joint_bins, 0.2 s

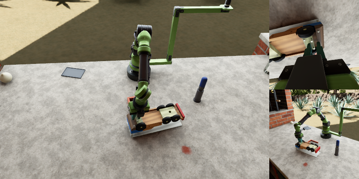R joints 0 38 -6 81 -28 84 -38, 458 -58 867, -17 -12 -98, 19 -98 8, 20. Camera 1060 -115 1685, -70 6 -71, 7 100 1

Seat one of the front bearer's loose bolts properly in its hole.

128 128 128 128 128 128 128 57
